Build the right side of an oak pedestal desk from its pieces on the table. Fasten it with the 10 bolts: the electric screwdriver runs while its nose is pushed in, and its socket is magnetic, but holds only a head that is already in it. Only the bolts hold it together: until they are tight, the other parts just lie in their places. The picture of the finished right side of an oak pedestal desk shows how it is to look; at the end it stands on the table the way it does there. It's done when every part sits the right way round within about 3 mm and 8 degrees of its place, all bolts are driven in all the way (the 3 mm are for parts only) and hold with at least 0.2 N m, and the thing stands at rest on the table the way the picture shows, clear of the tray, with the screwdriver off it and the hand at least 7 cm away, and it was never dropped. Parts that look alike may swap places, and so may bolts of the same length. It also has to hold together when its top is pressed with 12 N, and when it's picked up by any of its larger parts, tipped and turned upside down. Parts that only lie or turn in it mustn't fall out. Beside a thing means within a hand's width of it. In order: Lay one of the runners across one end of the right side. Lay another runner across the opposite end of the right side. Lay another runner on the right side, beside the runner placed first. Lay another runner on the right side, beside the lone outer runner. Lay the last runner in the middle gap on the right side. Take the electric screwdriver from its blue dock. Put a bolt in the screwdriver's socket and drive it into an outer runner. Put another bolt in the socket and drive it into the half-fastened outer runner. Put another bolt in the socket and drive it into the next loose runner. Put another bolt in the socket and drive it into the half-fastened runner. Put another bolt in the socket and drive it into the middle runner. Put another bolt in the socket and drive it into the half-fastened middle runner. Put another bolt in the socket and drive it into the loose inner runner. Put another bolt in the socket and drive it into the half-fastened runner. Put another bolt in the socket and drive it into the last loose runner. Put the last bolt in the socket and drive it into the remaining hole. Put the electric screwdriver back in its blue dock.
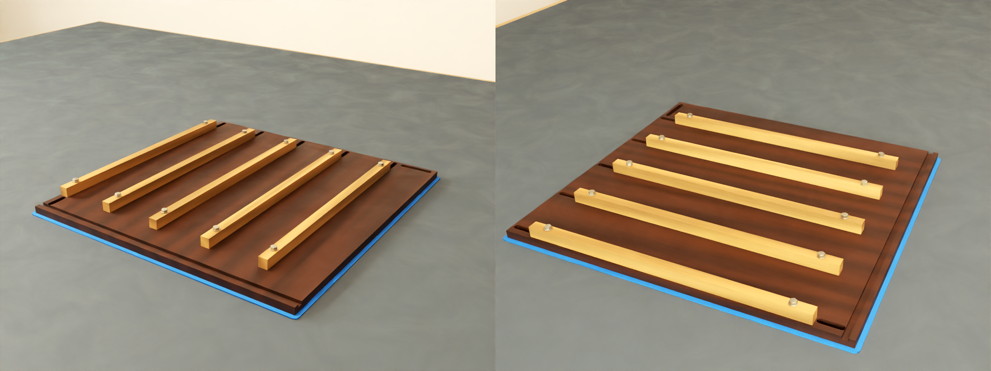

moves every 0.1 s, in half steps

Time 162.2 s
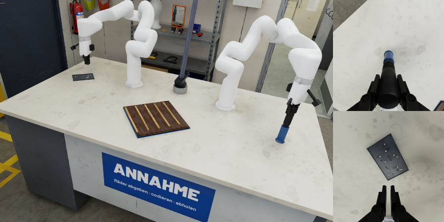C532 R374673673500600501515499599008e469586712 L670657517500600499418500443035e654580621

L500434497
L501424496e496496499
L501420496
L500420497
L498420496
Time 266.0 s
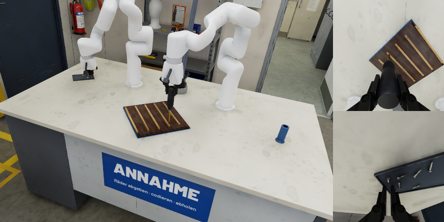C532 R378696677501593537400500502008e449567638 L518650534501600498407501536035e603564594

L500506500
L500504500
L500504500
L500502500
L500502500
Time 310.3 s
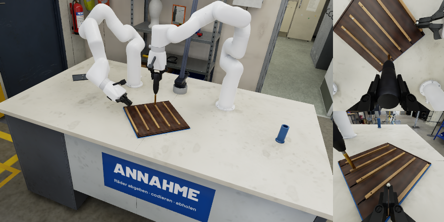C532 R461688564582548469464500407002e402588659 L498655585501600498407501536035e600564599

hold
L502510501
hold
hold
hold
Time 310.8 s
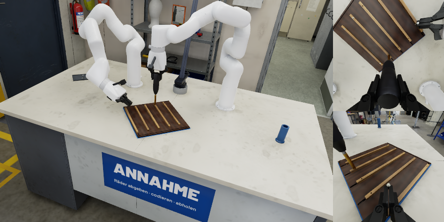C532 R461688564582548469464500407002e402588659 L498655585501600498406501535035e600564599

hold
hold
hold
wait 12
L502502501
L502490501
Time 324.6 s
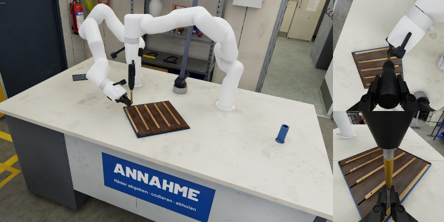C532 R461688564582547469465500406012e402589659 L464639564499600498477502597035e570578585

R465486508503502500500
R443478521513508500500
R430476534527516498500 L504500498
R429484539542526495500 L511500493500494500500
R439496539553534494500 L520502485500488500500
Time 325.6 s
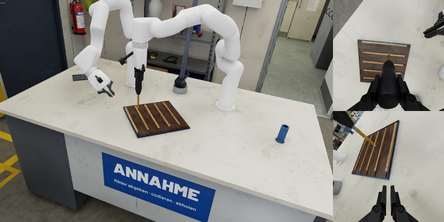C532 R432684581570564468429556458008e431568661 L476642553499600498451502587035e579573585

R443502537552550492500 L553504455500464500500
R444502535551552494500 L555504456500464500500
R442504538548554494500 L553506455500464500500
R442504538545552495500 L551508454501464498500
R441504540543556493500 L551506454501464498500
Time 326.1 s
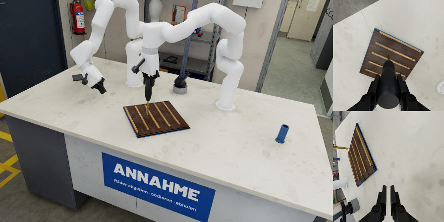C532 R418685590560574468427566516008e443565655 L489644542500600498428501569035e587569586

R441502540543558493500 L551506454500464500500
R442502541542560492500 L547504456500466500500
R445502541538560494500 L545506459500468500500
R447504545537562496500 L539506467500474500500
R451502546535560494500 L528500477498482499500
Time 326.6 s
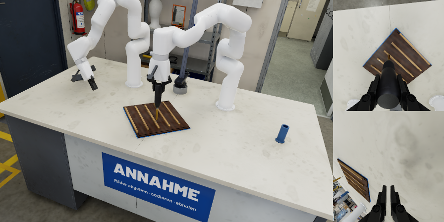C532 R402686602545583468461551577008e447564653 L502646530500600499409501541035e592567587

R449502552533564493500 L520500485498488499500
R452502554531566493500 L509500495500494500500
R457504555529566495500e516498492
R460504558527564495500
R458502564525566494500
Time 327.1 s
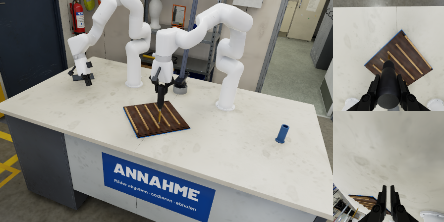C532 R389686617531590469518526595008e451564652 L505646528501600499407501536035e593567587

R459502562521566496500
R461504563519568495500
R462504564518570496500
R464502568517570495500
R467502568514570495500e500500503
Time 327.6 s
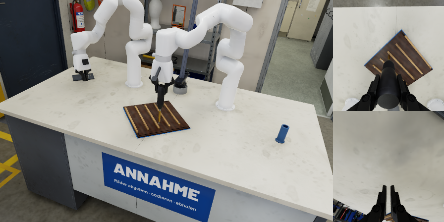C532 R380687632518594470568510572008e452564650 L505646528501600498407501536035e593567587

R467504568511570496500
R468504567508568496500
R466502570507570498500
R464502568505570497500
R463502567502570497500
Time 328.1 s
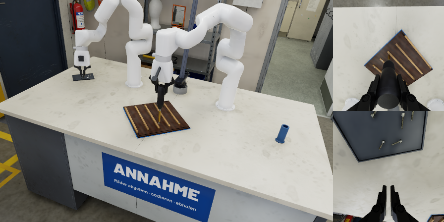C532 R371688651502596471599503515008e449564653 L505646528501600498407501536035e593567587

R465502564500568497500
R468506557498560499500
R477522543498546499500
R485538526498530499500
R496542512500514500500
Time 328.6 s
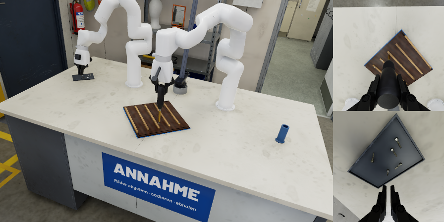C532 R363692666489596472592499461008e444565666 L505646528501600498407501536035e593567587

R499532504e478508534
R500518500
hold
hold
hold
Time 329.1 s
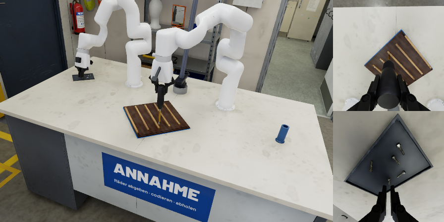C532 R363697667488596473591500459008e441566670 L505646528501600498407501536035e593567587

R501500498
hold
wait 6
L499500502
L496504502
L495504503
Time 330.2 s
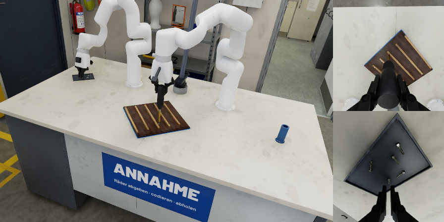C532 R363697667488596473592500460008e441566670 L505647528501600498407501536035e592567587

L495504503
L496504502
L499508502
L502508501
L500504500
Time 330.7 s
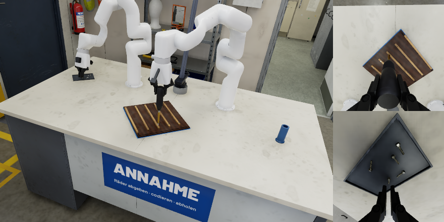C532 R363697667488596473592500460008e441566670 L504649529501600498407501536035e592567586

L501502498
L501500498
L501500498
L500500500
L500500500
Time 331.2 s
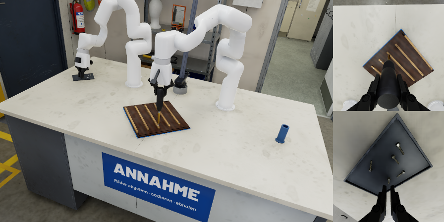C532 R363697667488596473592500460008e441566670 L504650528501600498407501536035e592567586

hold
L500500500
L500502500
L499504502
L499504502
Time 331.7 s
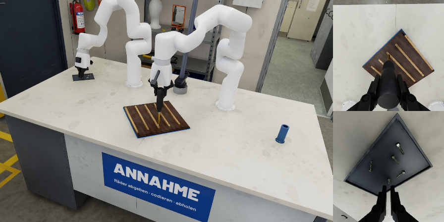C532 R363697667488596473592500460008e441566670 L504651528501600499407501536035e592567586

L500504500
L502504501
L502504501
hold
L500500500
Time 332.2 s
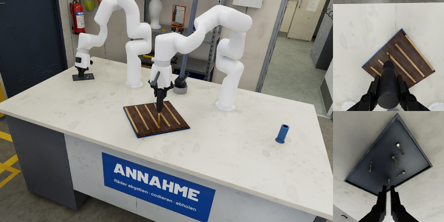C532 R363697667488596473592500460008e441566670 L504652529501600498407501536035e592567586

L500502500
hold
L500502500
L500504500
hold
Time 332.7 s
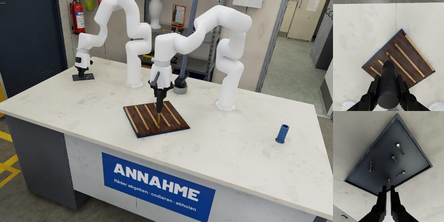C532 R363697667488596473592500460008e441566670 L504653529501600498407501536035e591567586

L500506500
L500498500
hold
hold
hold
hold
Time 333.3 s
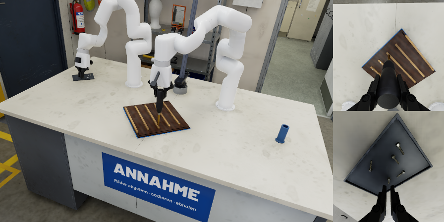C532 R363697667488596473592500460008e441566670 L504653529501600498407501536035e591567586

hold
hold
hold
hold
hold
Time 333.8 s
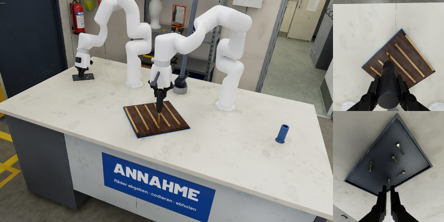C532 R363697667488596473592500460008e441566670 L504653529501600498407501536035e591567586

hold
hold
hold
hold
hold
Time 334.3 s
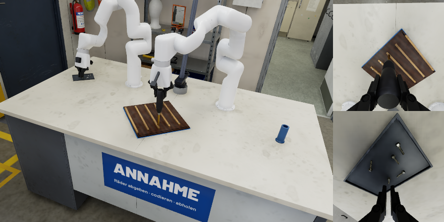C532 R363697667488596473592500460008e441566670 L504653529501600498407501536035e591567586

hold
hold
hold
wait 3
R502506504500506500500 L502498501
R503512505500510500500
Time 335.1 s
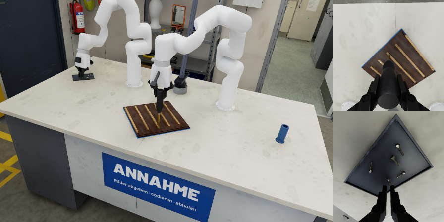C532 R363697667488596473591500458008e441566671 L504653529501600498407501536035e591567586

R503514505500508500500 L502498501
R499510502
R499506502 L499500502
R500502500500500500492 L498500499
L498500499501500498500
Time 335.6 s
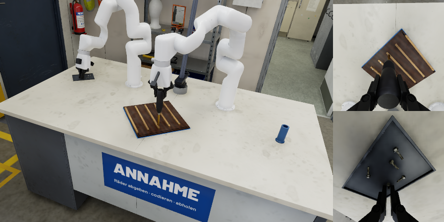C532 R363699667487596474589500455008e439567673 L504653529501600498407501536035e591567586

L500500497
L502500497
hold
L503500500
hold
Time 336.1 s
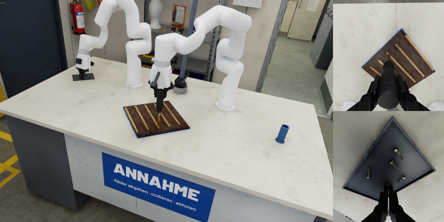C532 R363699667487596474589500455002e439567673 L504653528501600499407501536035e591567586

L500502503
hold
hold
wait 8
R500498500
R500484500 L503504500
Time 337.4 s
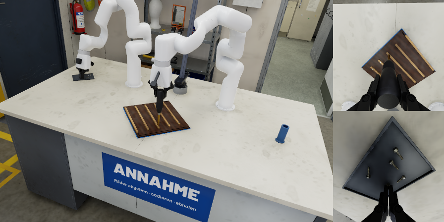C532 R363699667487596474589500455002e439567673 L504653529501600498407501536035e591567586

R500466497500498500500 L503508500
R503454487500488500500 L504510501
R511450476502474501500 L504512501
R520466458503454500500
R528482441503438500500 L502510501
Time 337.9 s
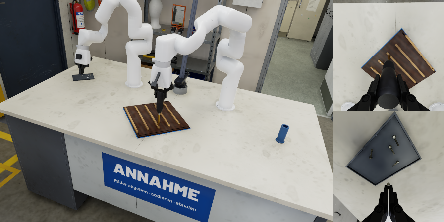C532 R365689662491596473596502473002e447564657 L505653529500600498407501536035e592567586

R535494433502432501500
R534494430499428504500e518500474
R535496433496428502500
R535496433493428502500 L503510502
R534496430492428504500
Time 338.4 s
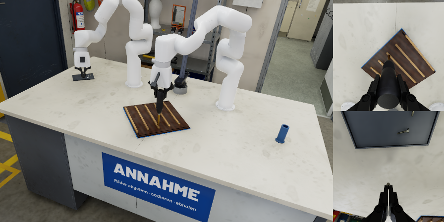C532 R373688646505596471595504531002e452564650 L504654529500600498407501536035e592567586

R535498433490430503500
R533498435488430503500
R532496436486430505500
R537496433483428505500 L502510501
R539496434481430505500e494498511
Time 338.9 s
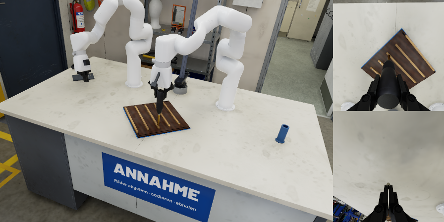C532 R383687629521593470556514582002e453564649 L504654529500600498407501536035e592567586

R541498438479434504500
R541496438478434506500
R544496438473434505500
R544496441471434505500
R543498445471436505500
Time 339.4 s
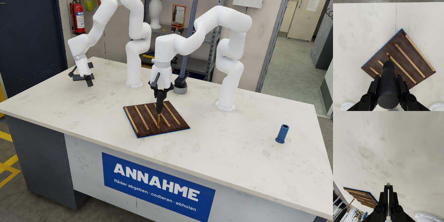C532 R395686611537587469492537593002e450564651 L504654529500600498407501536035e592567586

R544498443469436507500
R548498449468438505500
R549498450465438506500
R550498455462440506500
R552498459459440506500
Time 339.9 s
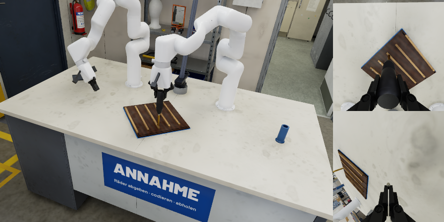C532 R406685598550581469447557563002e445564655 L504654529500600498407501536035e592567586

R556498465458442505500e482504506
R560496463458442505500
R558496464457444507500
R556498465454446507500
R557498463451448505500
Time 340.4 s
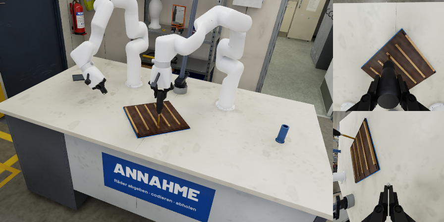C532 R422685587563571469424565495002e439566657 L504654529500600498407501536035e592567586

R555496462451450505500
R557496463449452506500e451518520
R557496463447454506500
R557498463444454507500
R552500462444458507500
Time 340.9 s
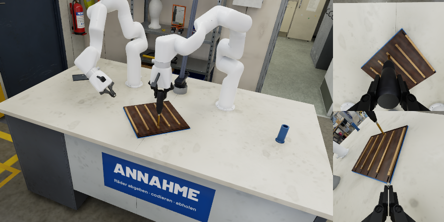C532 R436684578573560469436547440002e424572664 L504654529500600498407501536035e592567586

R555502462442460503500e419552513
R554506461443464498500
R553512465451472497500
R553518468461480498500
R551520474476490499500e458546480
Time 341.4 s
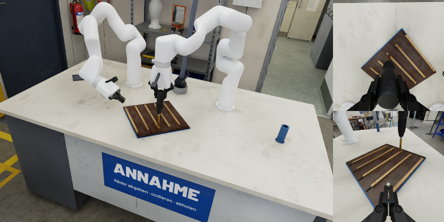C532 R452686567585543468463505407002e402588664 L504654529500600498407501536035e592567586

R544522479487496500500
R537518486
R526514490
R515508494
hold
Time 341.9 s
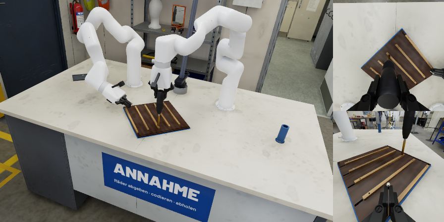C532 R461690563585541468465500406002e397594659 L504654529500600498407501536035e592567586

R500500500
hold
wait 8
L502508501
L502510501
hold
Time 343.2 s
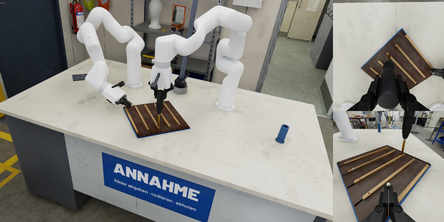C532 R461690563585541468464500407002e397594659 L504654529500600498407501536035e591567586

hold
hold
L502508501
hold
L502510501
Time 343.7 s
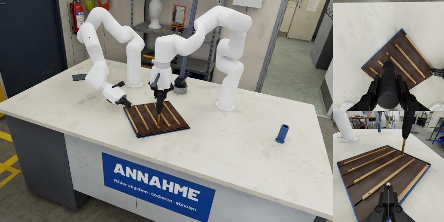C532 R461690563585541468464500407002e397594659 L504655529500600498407501536035e591567586

hold
hold
hold
hold
L502510501
